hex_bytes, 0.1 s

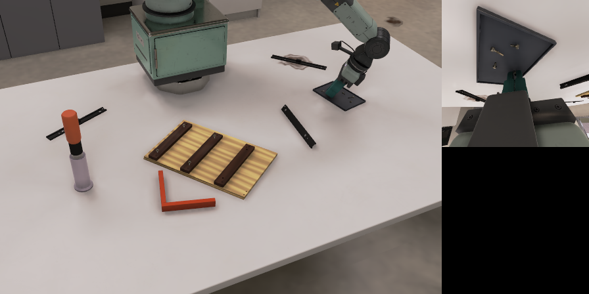R 381 863 1375, -44 88 18, -36 0 -93, 6. Camera 884, 1 63 78, 100 -2 0

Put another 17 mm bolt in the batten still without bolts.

7F28057E8825800847FF9
